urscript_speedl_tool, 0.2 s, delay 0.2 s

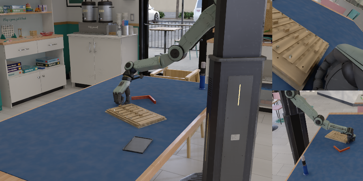R -79 640 1837, 12 99 -12, -70 0 -72, 0, tips 22 48 128, 25 63 131, 8 53 90, -13 48 80. Base. Camera 637, 0 28 96, 100 1 0

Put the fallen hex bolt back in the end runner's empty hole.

speedl(in_tool([0.004, 0.001, -0.019, 0.00, 0.00, 0.00]), a=5)
rq_move(255)
set_thumb([0.000, 0.000, 0.000])
set_index([0.004, 0.000, -0.005])
set_middle([0.000, 0.000, -0.011])
set_ring([0.000, -0.003, -0.011])
set_base([0.000, 0.000, 0.00])
